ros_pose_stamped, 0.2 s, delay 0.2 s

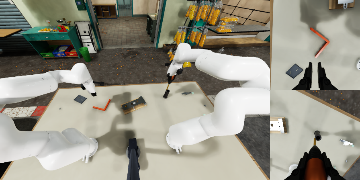R 479 -366 282, 0 -1 -100, 39 -92 1, 35. L 430 311 198, 0 0 -100, -96 -28 0, 13. Camera -82 -6 805, 65 -5 -76, -8 -100 0
right_pose: {position: {x: 0.4786, y: -0.3657, z: 0.2822}, orientation: {x: 0.980, y: 0.197, z: -0.001, w: 0.003}}
right_gripper: {position: 0.0354}
left_pose: {position: {x: 0.4295, y: 0.3114, z: 0.1982}, orientation: {x: -0.801, y: 0.599, z: 0.000, w: 0.002}}
left_gripper: {position: 0.0133}

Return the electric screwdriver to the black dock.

right_pose: {position: {x: 0.4818, y: -0.3851, z: 0.2289}, orientation: {x: 0.980, y: 0.197, z: 0.004, w: 0.005}}
right_gripper: {position: 0.0200}
left_pose: {position: {x: 0.4294, y: 0.3113, z: 0.1981}, orientation: {x: -0.801, y: 0.599, z: 0.000, w: 0.002}}
